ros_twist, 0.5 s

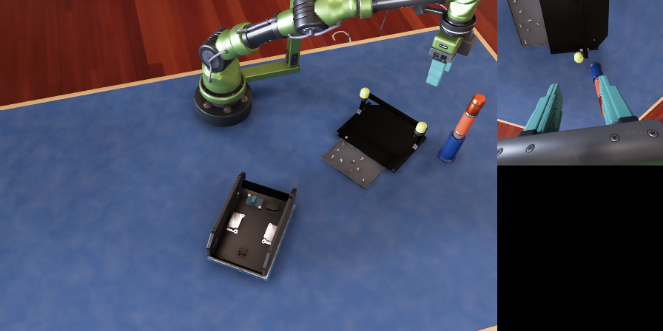R 286 456 292, 4 4 -100, -62 79 0, 50. Camera 962 -178 1086, -55 15 -82, 26 97 0

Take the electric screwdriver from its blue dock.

twist: {linear: {x: 0.077, y: 0.147, z: -0.043}, angular: {x: 0.35, y: -0.33, z: 0.61}}
gripper: {position: 0.050}
